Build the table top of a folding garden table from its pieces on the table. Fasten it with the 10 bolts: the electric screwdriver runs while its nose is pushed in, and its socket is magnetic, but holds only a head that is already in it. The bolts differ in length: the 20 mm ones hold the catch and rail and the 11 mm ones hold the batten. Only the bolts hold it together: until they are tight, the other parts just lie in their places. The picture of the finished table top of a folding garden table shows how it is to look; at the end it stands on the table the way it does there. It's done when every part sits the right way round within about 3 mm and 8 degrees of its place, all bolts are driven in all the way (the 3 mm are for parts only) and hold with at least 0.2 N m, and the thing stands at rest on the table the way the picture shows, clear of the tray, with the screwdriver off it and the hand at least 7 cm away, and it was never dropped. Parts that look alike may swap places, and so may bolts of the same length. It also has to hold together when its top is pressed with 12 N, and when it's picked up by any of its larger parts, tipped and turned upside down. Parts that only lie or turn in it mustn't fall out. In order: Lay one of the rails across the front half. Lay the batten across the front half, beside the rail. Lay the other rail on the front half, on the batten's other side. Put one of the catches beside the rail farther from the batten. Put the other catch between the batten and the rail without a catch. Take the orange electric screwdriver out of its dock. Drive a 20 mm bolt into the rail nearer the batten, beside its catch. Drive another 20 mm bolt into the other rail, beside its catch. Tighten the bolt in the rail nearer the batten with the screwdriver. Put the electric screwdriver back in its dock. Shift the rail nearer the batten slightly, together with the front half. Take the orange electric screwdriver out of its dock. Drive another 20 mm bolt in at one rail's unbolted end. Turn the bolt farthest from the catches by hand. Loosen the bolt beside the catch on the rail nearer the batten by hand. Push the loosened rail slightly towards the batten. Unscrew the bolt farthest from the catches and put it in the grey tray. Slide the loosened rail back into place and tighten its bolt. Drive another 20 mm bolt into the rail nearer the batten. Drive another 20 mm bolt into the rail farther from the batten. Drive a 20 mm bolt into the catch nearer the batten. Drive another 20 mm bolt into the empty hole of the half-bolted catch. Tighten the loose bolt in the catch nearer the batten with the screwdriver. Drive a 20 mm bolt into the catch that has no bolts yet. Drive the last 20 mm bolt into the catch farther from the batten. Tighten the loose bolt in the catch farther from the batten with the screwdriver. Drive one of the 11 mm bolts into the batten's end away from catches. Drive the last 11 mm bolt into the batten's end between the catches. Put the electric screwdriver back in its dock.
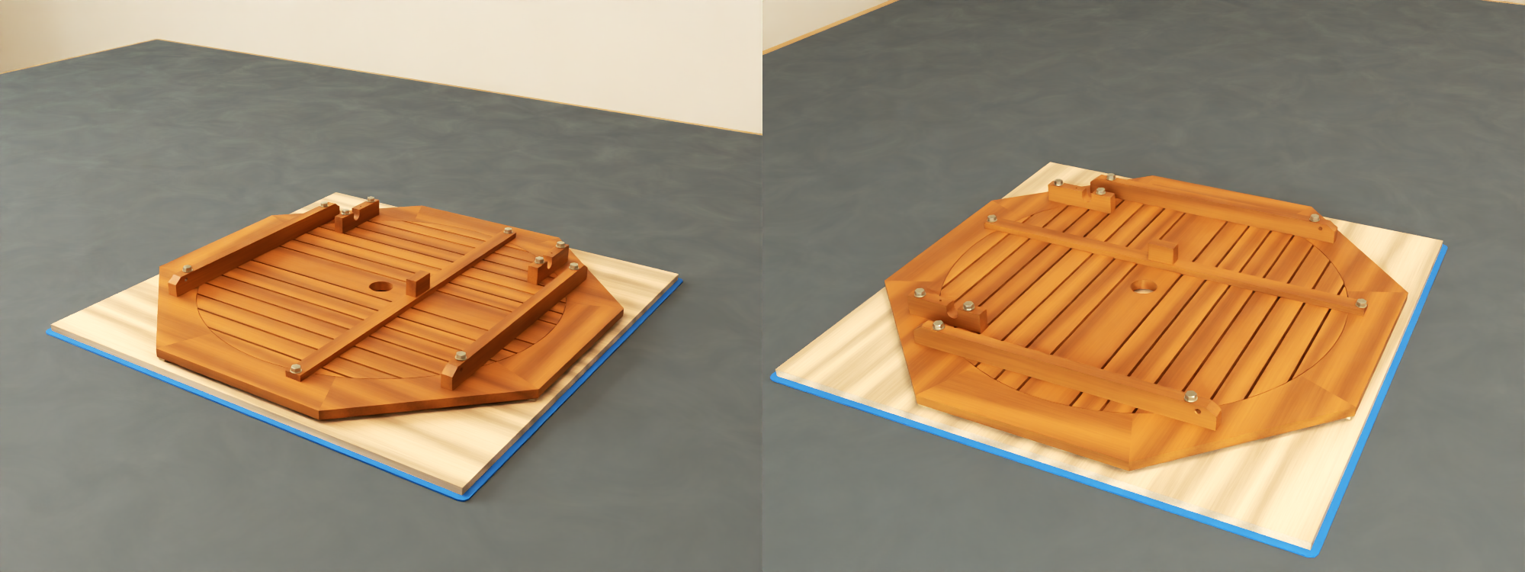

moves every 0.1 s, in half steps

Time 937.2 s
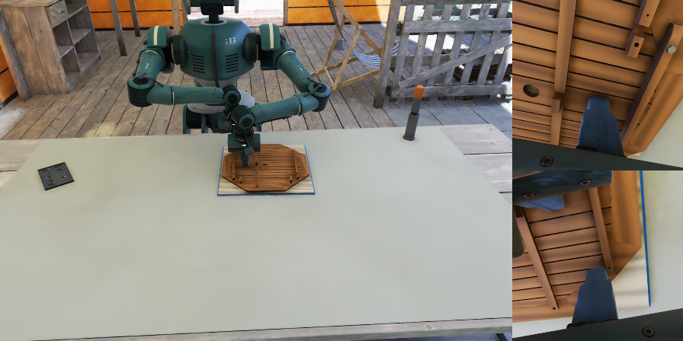C535 R480694570507600499400507496000e403630557 L489698548499598521400500499000e553645576

hold
hold
hold
hold
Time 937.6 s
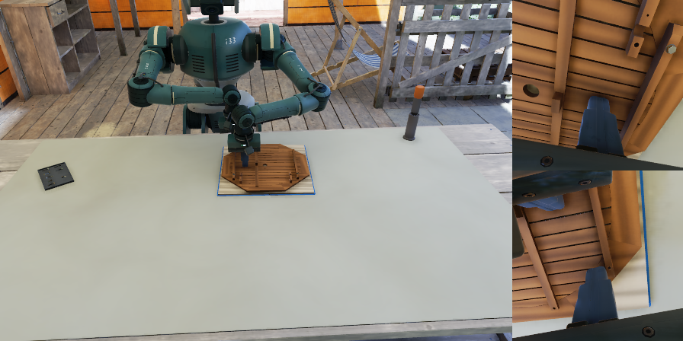C535 R480694570507600499400507496000e403630557 L489698548499598521400500499000e553645576

hold
hold
hold
hold
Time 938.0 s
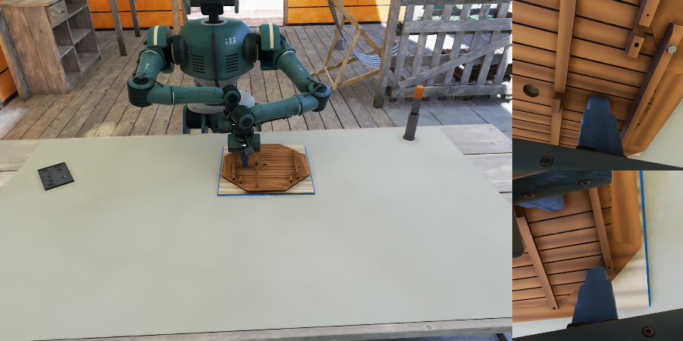C535 R480694570507600499400507496000e403630557 L489698548499598521400500499000e553645576

hold
hold
hold
hold
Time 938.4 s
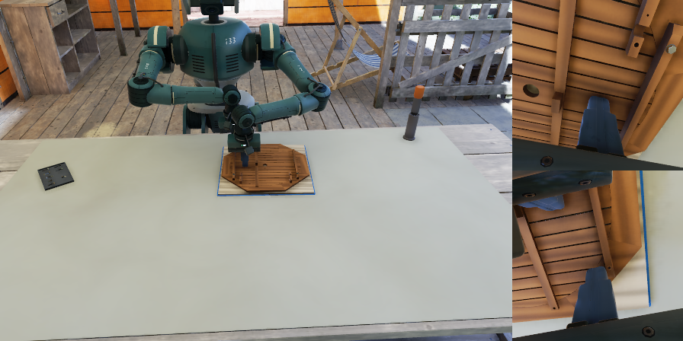C535 R480694570507600499400507496000e403630557 L489698548499598521400500499000e553645576

hold
hold
hold
hold
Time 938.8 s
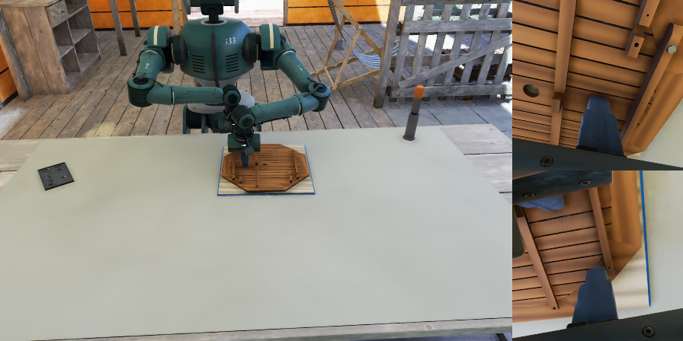C535 R480694570507600499400507496000e403630557 L489698548499598521400500499000e553645576

R500502496500500500518
R500500498 L500534502
L500526502
R500498500 L500518502
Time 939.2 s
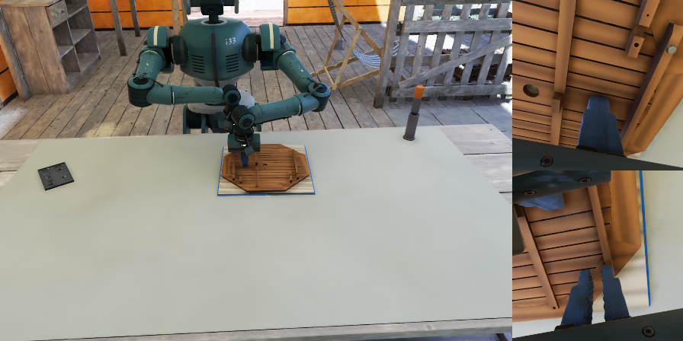C535 R480694570507600499400507496016e403630557 L489698548500598522400500499000e553645576

R500496504 L500506502
R500496506 L500494502
R500498506 L500480500
R500498508 L500470500
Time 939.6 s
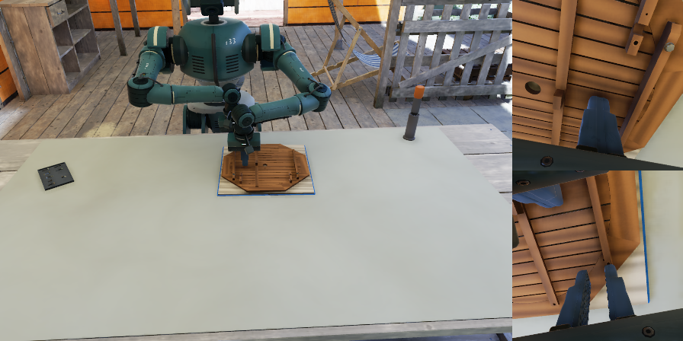C535 R480693571507600499400507496018e403629557 L489696548499597522400500499000e553644575

R500498506 L500470500
R500500504 L500478500
L500488500
R500502502
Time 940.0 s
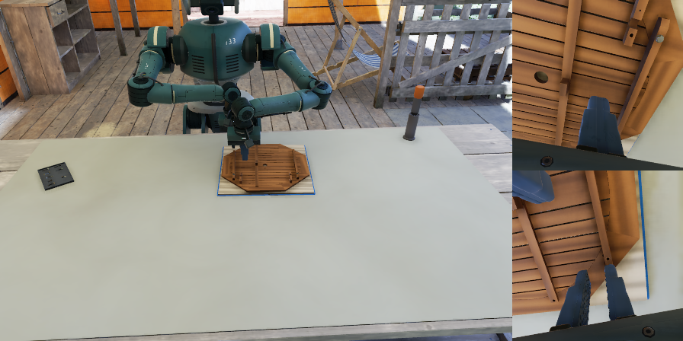C535 R480693572507600499400507496018e404629557 L489691548499597522400500499000e553642575

hold
hold
hold
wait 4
Le504478494
